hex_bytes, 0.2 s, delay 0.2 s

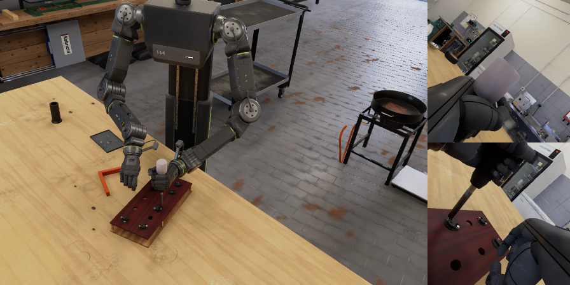R -205 938 1035, 0 97 -26, 4 -26 -97, 3, tips 15 29 90, 15 51 92, 6 37 62, -8 34 55, -18 33 50. L -156 825 972, -95 -7 -29, -30 12 95, 0, tips 29 -53 86, 16 -30 59, 4 -29 59, -8 -25 55, -18 -25 53. Base. Camera 1787, 4 57 82, 100 -8 0

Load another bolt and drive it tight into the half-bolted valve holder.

800800800800800800F978008008008008008008008008008008008008008008007FB7FB80D800800800FFF800800800800800800800800800800800800800800800800800800
